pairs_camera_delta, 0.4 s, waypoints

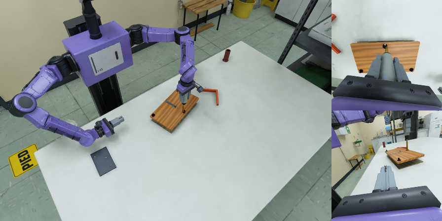R -256 49 1200, 78 -47 41, 62 62 -47, 3. L 108 -70 1192, 0 61 79, -76 51 -40, 32. Base. Camera 1088, 0 -61 -79

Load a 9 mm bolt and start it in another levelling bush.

R: position x=-1 y=-1 z=+0 rotation rx=+0.0 ry=+0.0 rz=+0.0 grip=+3 | L: position x=+1 y=-10 z=-14 rotation rx=+0.0 ry=+0.1 rz=-0.2 grip=-32 | base forward=+0 left=+0 turn_left=+0.0
